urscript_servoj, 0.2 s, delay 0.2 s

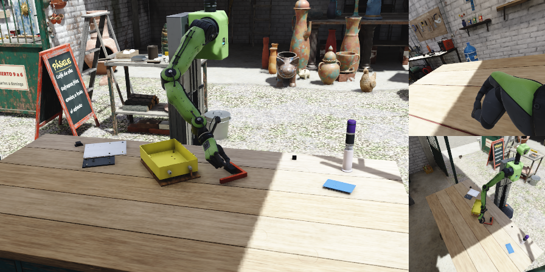R joints -18 59 61 -8 135, 406 -684 864, 71 10 -69, 15 -99 2, 0, tips 18 41 106, 19 54 107, 7 44 66, -10 42 58. Torso joints 773. Base. Camera 941 -2106 1590, -38 85 -37, 92 40 -3
servoj([-0.3153, 1.0306, 1.0658, -0.1483, 2.3604])
rq_move(255)
set_thumb([0.018, 0.041, 0.106])
set_index([0.019, 0.054, 0.107])
set_middle([0.007, 0.044, 0.066])
set_ring([-0.010, 0.042, 0.058])
set_torso([0.773])
set_base([0.000, 0.000, 0.0000])

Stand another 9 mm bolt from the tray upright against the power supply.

servoj([-0.1805, 0.9254, 1.2519, -0.3750, 2.2803])
set_thumb([0.019, 0.044, 0.104])
set_index([0.020, 0.051, 0.106])
set_base([0.000, 0.000, 0.0002])
